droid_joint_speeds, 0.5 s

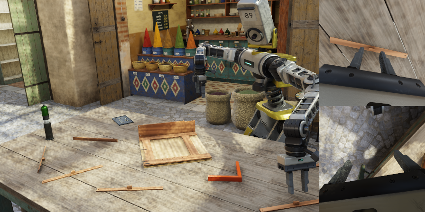R joints 100 60 -100 131 -86 86 -109, 327 -203 157, 0 1 -100, 0 100 1, 110. L joints 57 89 -78 52 92 -66 -125, 279 751 66, 0 21 -98, 100 0 0, 40. Torso joints 363. Base. Camera 856 1573 677, -14 -94 -30, -98 17 -6

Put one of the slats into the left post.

[0.00, 0.00, 0.00, 0.00, 0.00, 0.00, 0.00, 0.00, -0.01, -0.01, -0.01, -0.02, 0.01, 0.01, -0.01, 0.64, 0.000, 0.000, 0.000, 0.000]
